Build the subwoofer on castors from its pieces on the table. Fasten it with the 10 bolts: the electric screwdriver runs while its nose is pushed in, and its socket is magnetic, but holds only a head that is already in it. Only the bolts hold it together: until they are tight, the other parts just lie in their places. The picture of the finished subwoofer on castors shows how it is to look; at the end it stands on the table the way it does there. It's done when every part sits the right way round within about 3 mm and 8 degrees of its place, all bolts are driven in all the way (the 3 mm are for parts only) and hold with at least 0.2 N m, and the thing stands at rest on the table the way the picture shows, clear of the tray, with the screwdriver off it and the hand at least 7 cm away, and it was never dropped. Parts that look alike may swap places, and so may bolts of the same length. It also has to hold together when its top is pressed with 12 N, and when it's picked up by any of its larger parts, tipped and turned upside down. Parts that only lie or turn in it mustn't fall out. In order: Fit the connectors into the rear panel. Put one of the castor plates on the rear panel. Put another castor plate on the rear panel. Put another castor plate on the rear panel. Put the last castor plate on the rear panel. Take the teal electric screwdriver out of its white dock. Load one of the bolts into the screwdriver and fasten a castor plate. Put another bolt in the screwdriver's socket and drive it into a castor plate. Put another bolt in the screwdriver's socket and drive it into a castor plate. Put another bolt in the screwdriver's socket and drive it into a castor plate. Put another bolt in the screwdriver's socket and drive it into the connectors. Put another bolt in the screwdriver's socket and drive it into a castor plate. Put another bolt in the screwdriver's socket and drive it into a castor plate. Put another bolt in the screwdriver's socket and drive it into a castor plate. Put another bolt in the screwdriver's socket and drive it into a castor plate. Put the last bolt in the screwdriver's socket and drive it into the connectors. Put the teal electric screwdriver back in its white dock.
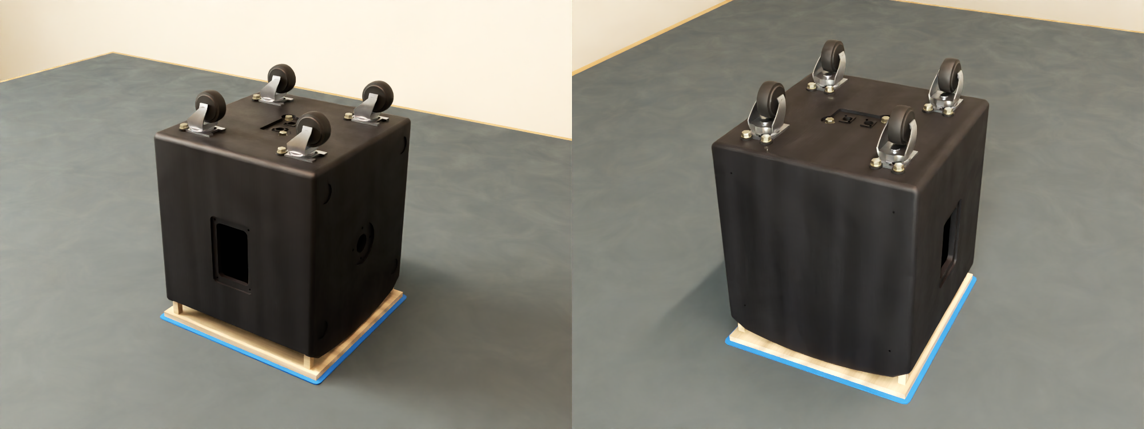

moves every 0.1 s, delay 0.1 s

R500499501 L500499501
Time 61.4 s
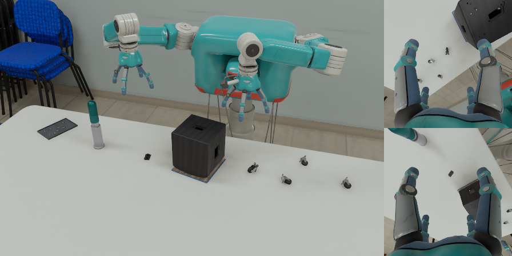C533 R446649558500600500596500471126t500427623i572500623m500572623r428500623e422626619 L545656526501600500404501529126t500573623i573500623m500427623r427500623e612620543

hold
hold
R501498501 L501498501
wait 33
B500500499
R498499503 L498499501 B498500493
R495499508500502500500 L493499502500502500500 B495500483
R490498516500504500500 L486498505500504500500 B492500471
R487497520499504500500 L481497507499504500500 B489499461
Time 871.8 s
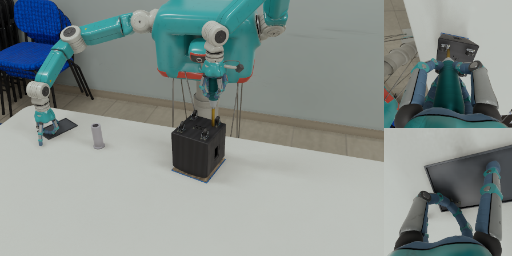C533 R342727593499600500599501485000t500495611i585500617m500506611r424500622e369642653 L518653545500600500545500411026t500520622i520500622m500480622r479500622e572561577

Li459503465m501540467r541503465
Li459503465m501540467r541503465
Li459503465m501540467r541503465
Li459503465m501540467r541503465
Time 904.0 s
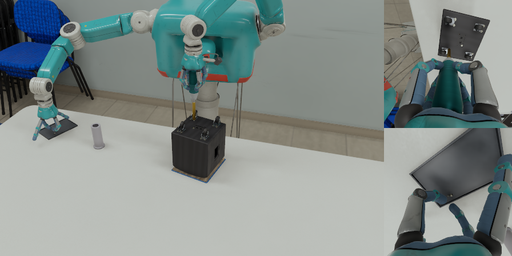C533 R346723595500600500588500453011t500488611i596500609m500512611r404500609e368639657 L501651555500600500545500411026t500520622i520500622m500480622r479500622e556559585

L500499499i459503463m502540467r541503465
L499498499i458503463m502540467r541503465
L499498501i458503464m502540468r541503466
Li459503464m502540467r541503465
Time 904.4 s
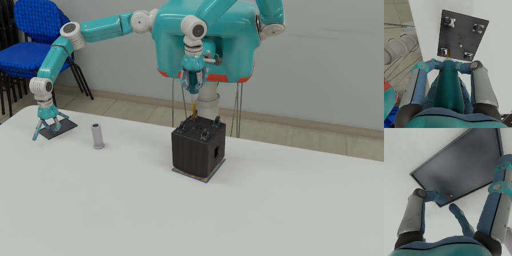C533 R346723595500600500588500453011t500488611i596500609m500512611r404500609e368639657 L501651554500600501545501411026t500520622i520500622m500480622r479500622e556559584

L500498502i459503464m502540467r541503465
L500498502i458503463m502540467r541503465
Li458503463m502540467r541503465
Li459503464m502540467r541503465
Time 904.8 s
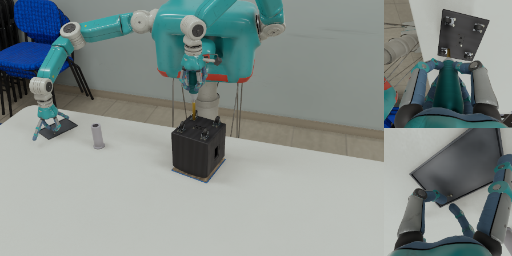C533 R346723595500600500588500453011t500488611i596500609m500512611r404500609e368639657 L501651555500600501545500411026t500520622i520500622m500480622r479500622e556559584

Li459503464m502540467r541503465
Li458503463m502540467r541503465
Li458503463m502540467r541503465e508505489
Li459503464m502540467r541503465
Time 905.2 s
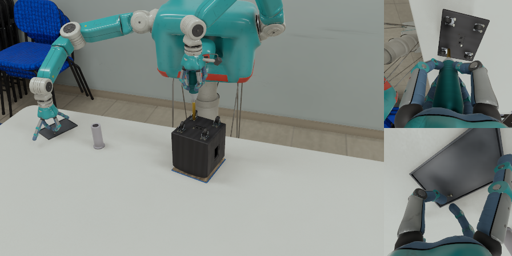C533 R346723595500600500588500453011t500488611i596500609m500512611r404500609e368639657 L501651555500600500545500411026t500520622i520500622m500480622r479500622e557560583

Li459503464m502540467r541503465
Li458503463m502540467r541503465
R500499501 Li458503463m502540467r541503465
Li458503464m502540467r541503465
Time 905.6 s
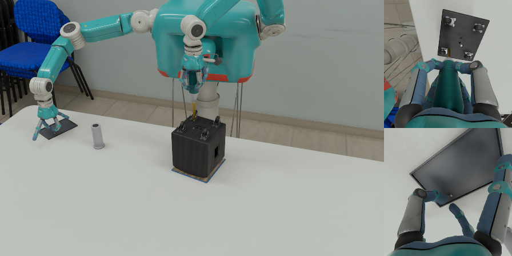C533 R346723595500600500588500453011t500488611i596500609m500512611r404500609e368639657 L501651555500600500545500411026t500520622i520500622m500480622r479500622e558560582

Li459503464m502540467r541503465
Li459503464m502540467r541503465
Li458503463m502540467r541503465
Li458503463m502540467r541503465
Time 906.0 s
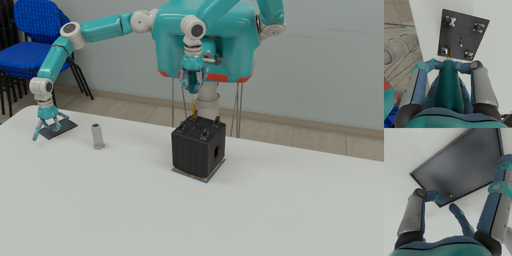C533 R346723595500600500588500453011t500488611i596500609m500512611r404500609e368639657 L501651555500600500545500411026t500520622i520500622m500480622r479500622e558560582

Li459503464m502540467r541503465
Li459503464m502540467r541503465
Li458503463m502540467r541503465
Li458503463m502540467r541503465
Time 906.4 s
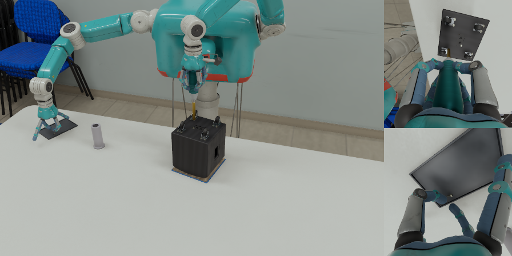C533 R346723595500600500588500453011t500488611i596500609m500512611r404500609e368639657 L501651555500600500545500411026t500520622i520500622m500480622r479500622e558560582

Li459503464m502540467r541503465
L500499501i459503464m502540467r541503465
L500501501i458503463m502540467r541503465
L501502501i458503463m502540467r541503465
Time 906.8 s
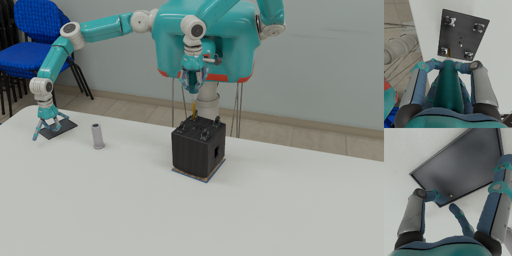C533 R346723595500600500588500453011t500488611i596500609m500512611r404500609e368639657 L501651555500600500545500411026t500520622i520500622m500480622r479500622e558560582

L501502500i459503464m502540467r541503465
L501502500i459503464m502540467r541503465
Li459503464m502540467r541503465
Li459503464m502540467r541503465
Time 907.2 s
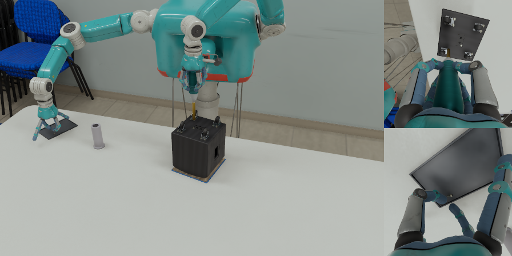C533 R346723595500600500588500453011t500488611i596500609m500512611r404500609e368639657 L501651555500600500545500411026t500520622i520500622m500480622r479500622e558561582

Li459503464m502540467r541503465
Li459503464m502540467r541503465
Li459503464m502540467r541503465
L501502501i459503464m502540467r541503465
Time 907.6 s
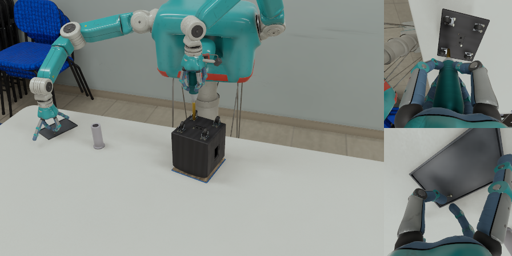C533 R346723595500600500588500453011t500488611i596500609m500512611r404500609e368639657 L501651555500600500545500411026t500520622i520500622m500480622r479500622e558561582

L501503501i459503464m502540467r541503465
Li459503464m502540467r541503465
Li459503464m502540467r541503465
L501503501i459503464m502540467r541503465
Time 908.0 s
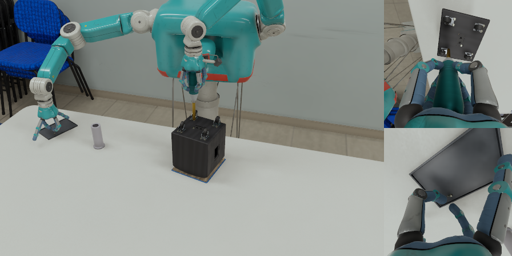C533 R346723595500600500588500453011t500488611i596500609m500512611r404500609e368639657 L501652555500600500545500411026t500520622i520500622m500480622r479500622e557561582

Li459503464m502540467r541503465
Li459503464m502540467r541503465
Li459503464m502540467r541503465
L501503501i459503464m502540467r541503465
